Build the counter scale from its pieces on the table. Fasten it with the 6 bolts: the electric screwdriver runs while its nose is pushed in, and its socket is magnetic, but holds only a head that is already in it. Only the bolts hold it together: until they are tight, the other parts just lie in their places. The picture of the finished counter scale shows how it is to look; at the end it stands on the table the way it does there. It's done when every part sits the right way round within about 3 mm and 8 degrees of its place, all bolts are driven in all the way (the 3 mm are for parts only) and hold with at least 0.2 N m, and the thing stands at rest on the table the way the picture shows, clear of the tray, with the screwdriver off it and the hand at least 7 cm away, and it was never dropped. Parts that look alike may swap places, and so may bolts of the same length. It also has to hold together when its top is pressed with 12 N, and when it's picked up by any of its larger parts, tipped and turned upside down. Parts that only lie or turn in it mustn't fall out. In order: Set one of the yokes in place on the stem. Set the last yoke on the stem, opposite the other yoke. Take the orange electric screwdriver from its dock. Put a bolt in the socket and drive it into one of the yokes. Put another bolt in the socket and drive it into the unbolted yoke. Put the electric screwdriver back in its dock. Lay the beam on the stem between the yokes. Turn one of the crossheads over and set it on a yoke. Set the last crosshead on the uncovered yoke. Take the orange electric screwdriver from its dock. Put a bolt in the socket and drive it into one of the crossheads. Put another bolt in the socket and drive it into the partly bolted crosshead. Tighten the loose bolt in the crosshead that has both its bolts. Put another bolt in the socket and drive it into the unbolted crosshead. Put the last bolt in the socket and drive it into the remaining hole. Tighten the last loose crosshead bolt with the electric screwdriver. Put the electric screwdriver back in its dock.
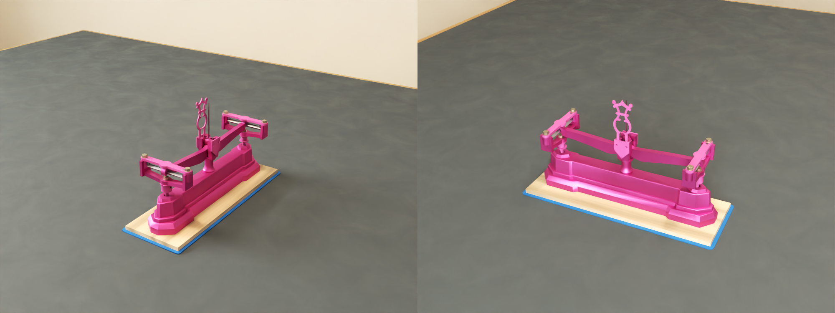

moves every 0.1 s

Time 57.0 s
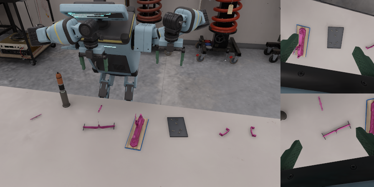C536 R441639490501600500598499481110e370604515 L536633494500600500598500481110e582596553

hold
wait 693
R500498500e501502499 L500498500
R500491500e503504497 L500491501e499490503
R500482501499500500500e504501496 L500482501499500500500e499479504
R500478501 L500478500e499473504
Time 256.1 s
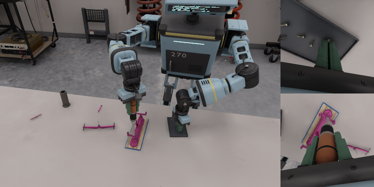C536 R490660432501600499416500446030e469612507 L551713455501600499531499405002e623631462

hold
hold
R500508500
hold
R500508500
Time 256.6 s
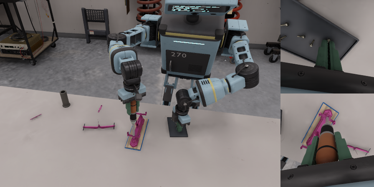C536 R490660432501600499416500446030e469612507 L551713455501600499531499405002e623631462

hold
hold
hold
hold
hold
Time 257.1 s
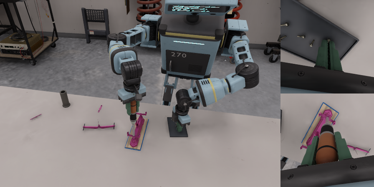C536 R490660432501600499416500446030e469612507 L551713455501600499531499405002e622631462

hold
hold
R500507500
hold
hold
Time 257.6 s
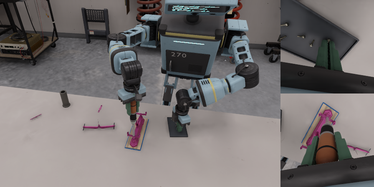C536 R490661432501600499416500446030e469612507 L551713455501600499531499405002e622631462

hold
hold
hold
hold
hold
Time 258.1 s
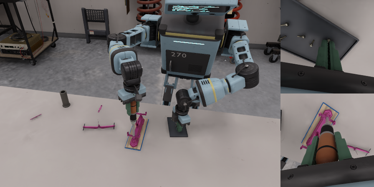C536 R490661432501600499416500446030e469612507 L551713455501600499531499405002e622631462

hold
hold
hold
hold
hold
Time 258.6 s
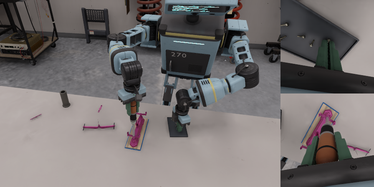C536 R490661432501600499416500446030e469612507 L551713455501600499531499405002e622631462

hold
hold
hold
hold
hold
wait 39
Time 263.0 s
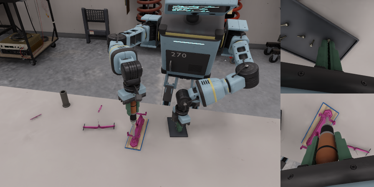C536 R490661432501600499416500446030e469612507 L551713455501600499531499405002e622631462

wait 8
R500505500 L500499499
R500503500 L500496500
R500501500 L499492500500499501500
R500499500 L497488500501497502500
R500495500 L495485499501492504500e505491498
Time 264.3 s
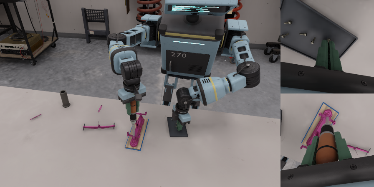C536 R490660432501600499416500446030e470612507 L551710455499600500533500405002e624629462

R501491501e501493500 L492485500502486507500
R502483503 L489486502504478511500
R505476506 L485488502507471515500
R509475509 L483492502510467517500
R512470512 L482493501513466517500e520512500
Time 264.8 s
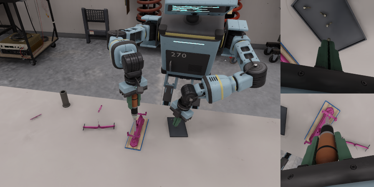C536 R492652434501600499416501446030e469607508 L544703456477597505568520430002e631630461

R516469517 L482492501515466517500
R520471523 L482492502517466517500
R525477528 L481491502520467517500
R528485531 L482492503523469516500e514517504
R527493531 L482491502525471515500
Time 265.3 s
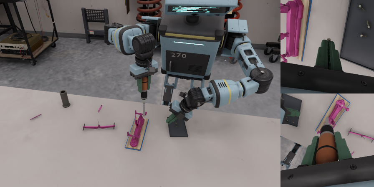C536 R504638447501600499416500446030e465600513 L534699457444582511582557494002e640638463

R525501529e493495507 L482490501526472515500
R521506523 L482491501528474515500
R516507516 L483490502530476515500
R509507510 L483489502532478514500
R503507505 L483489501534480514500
